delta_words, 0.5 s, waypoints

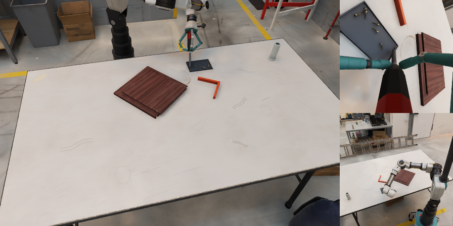R 132 957 1310, -5 62 -78, -84 -45 -30, 18, tips 0 -17 167, 12 5 166, -13 9 167. Base. Camera 1783, 1 76 66, 100 -1 0

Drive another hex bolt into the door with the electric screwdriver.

R down 13 away 16 tipnear 11 cw 1 tipright 2 close 15t500514492i497497498m512484488 B500500500
